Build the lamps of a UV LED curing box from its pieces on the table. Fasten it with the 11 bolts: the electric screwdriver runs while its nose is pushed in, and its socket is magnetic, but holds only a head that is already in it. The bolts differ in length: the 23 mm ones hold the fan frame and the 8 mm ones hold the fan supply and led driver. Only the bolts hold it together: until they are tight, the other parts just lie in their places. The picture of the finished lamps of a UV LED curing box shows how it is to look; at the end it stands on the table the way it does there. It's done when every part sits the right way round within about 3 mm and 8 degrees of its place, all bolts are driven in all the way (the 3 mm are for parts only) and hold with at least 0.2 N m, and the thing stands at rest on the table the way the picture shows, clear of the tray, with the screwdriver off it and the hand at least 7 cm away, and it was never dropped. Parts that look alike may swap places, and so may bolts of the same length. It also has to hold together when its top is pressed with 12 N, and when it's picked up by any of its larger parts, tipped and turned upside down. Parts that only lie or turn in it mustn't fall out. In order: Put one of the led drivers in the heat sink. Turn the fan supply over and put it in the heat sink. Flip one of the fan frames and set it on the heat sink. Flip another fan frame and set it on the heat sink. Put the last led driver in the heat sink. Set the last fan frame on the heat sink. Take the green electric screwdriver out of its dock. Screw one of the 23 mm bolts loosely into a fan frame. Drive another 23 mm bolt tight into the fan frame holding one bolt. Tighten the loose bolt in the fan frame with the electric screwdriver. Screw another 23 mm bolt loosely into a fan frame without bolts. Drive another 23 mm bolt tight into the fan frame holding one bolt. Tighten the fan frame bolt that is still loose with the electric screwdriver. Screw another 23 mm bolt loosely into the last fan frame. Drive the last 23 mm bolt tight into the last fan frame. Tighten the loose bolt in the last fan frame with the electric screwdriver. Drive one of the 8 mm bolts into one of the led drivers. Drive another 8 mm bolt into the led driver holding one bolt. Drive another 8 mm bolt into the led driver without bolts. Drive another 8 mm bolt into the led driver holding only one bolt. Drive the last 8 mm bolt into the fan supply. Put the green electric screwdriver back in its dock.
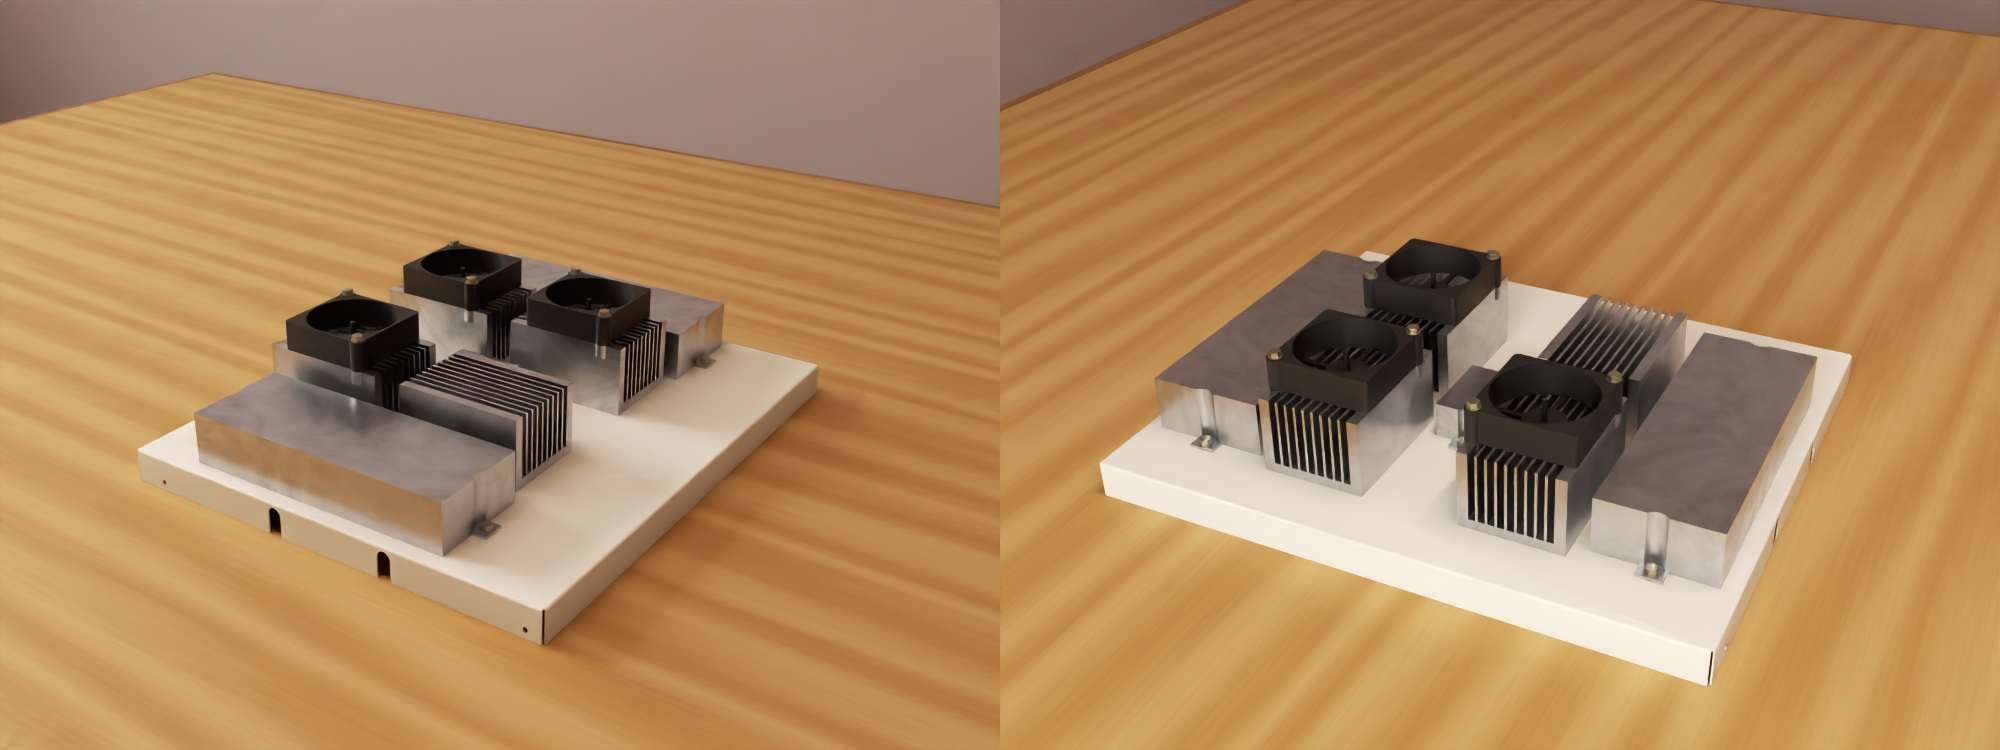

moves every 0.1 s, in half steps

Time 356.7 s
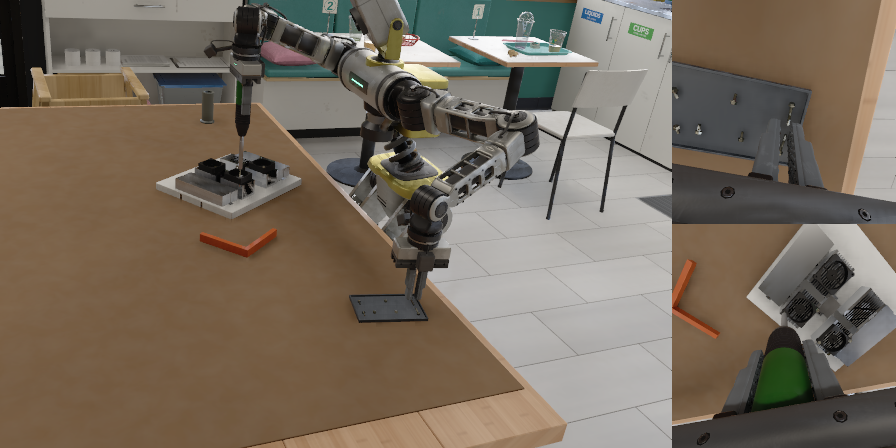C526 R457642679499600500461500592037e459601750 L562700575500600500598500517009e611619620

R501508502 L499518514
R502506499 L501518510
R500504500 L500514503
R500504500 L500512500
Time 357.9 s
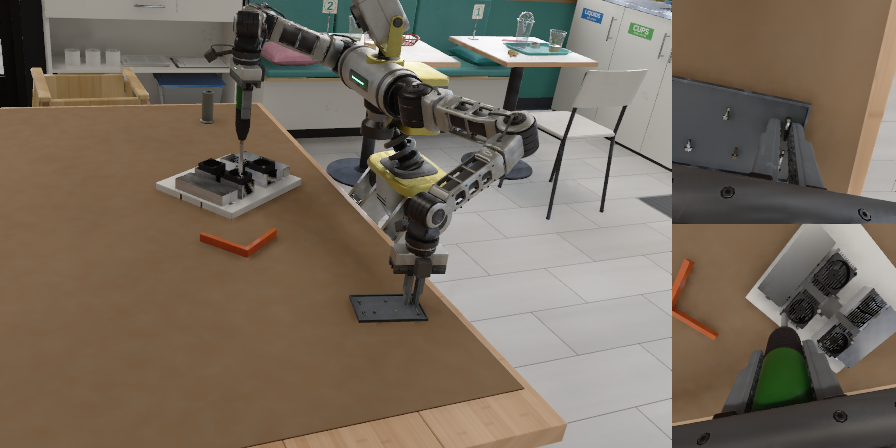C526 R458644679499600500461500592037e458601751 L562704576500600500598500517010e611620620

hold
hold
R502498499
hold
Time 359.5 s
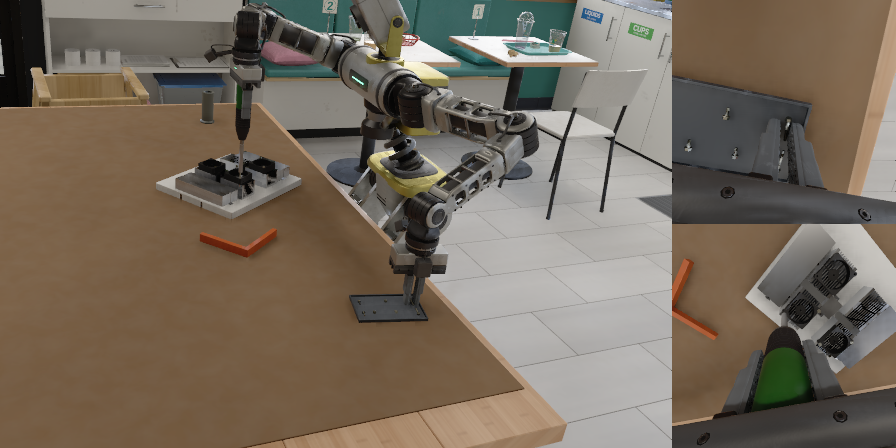C526 R458644679499600500461500592037e458601751 L562704576500600500598500517010e611620620

hold
hold
hold
hold
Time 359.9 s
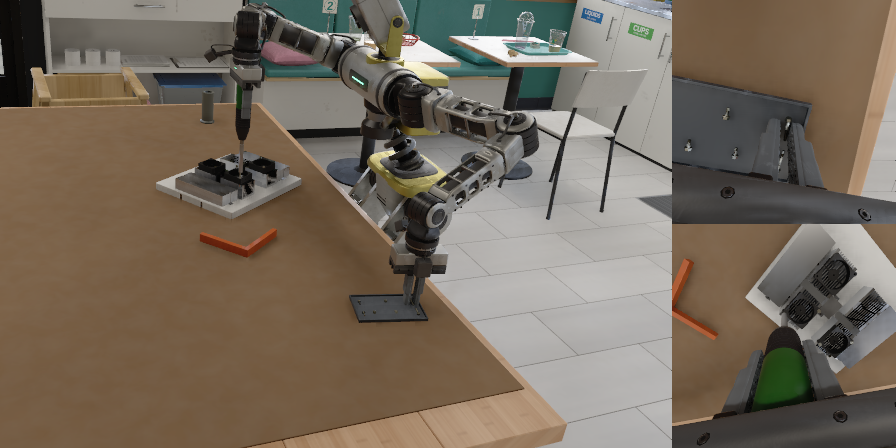C526 R458644679499600500461500592037e458601751 L562704576500600500598500517010e611620620

hold
hold
hold
hold
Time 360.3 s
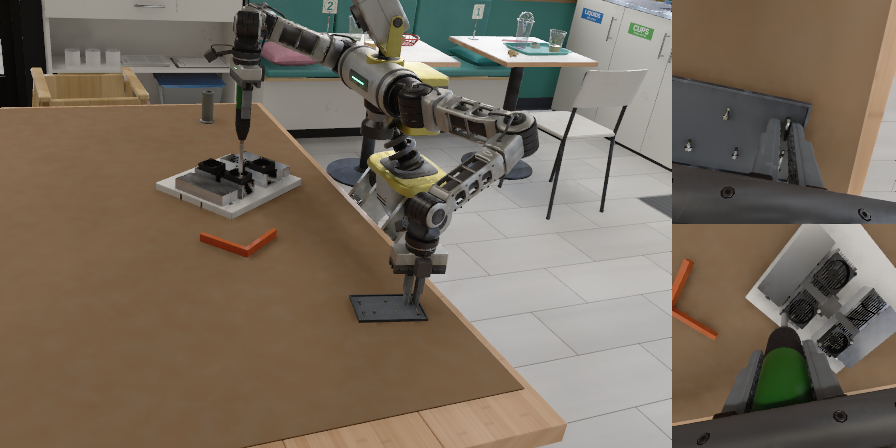C526 R458644680499600500461500592037e458601751 L562704576500600500598500517010e611620620

hold
hold
hold
hold
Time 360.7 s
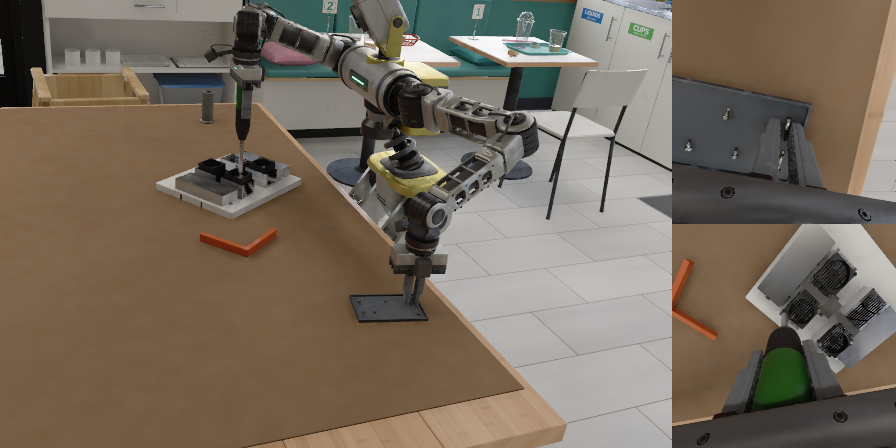C526 R458644680499600500461500592037e458601751 L562704576500600500598500517010e611620620

hold
hold
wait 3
L500502500500498500500
L500502500500494500500
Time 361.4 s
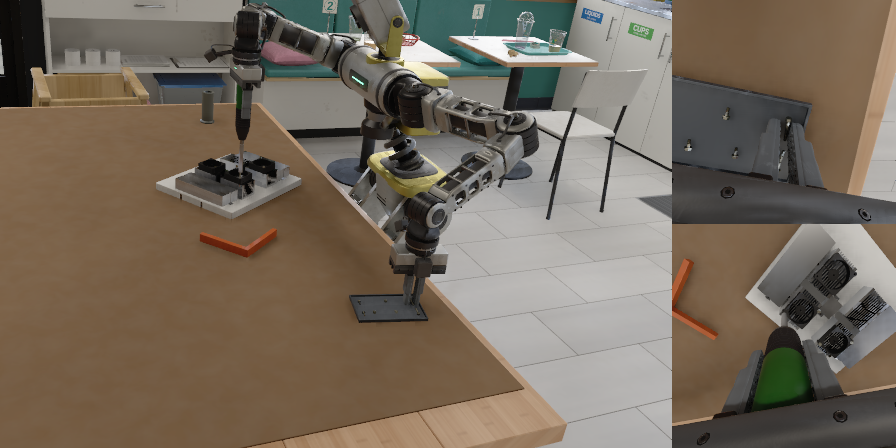C526 R458644680499600500461500592037e458601751 L562704576500600500598500518010e611620620

R499502498 L500502500500490500500
R499506498 L502500499500488500500
R500508500 L502500499500488500500
R500506500
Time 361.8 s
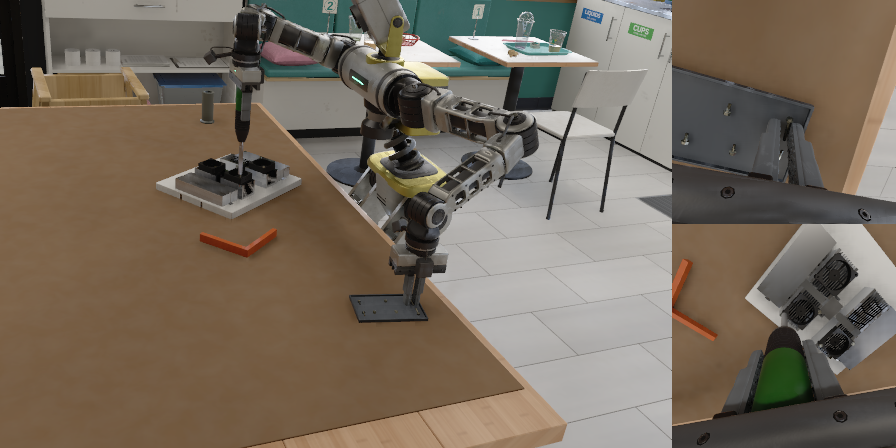C526 R457646679499600500461500592037e457601751 L562704576500600500597500526009e611620620

R500504500 L500500500500498500497
hold
R503500500500500500500
L500500500500500500497
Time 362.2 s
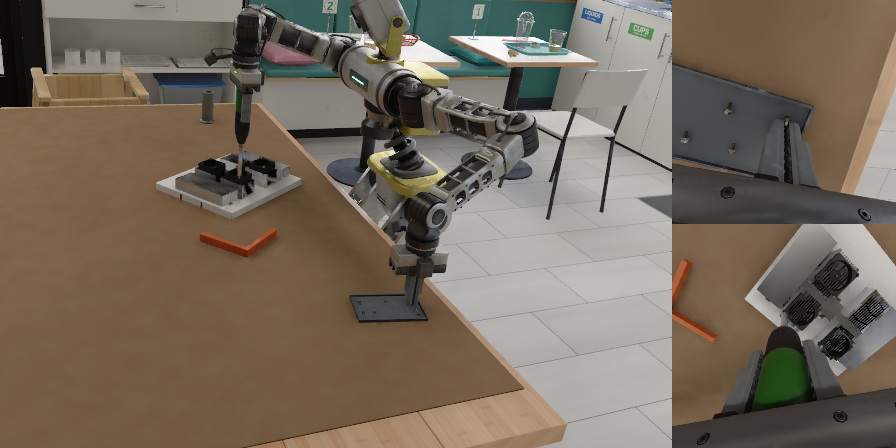C526 R457646679499600500462500592037e457602751 L562704576500600500596500527003e611620620

R500500500
hold
hold
hold
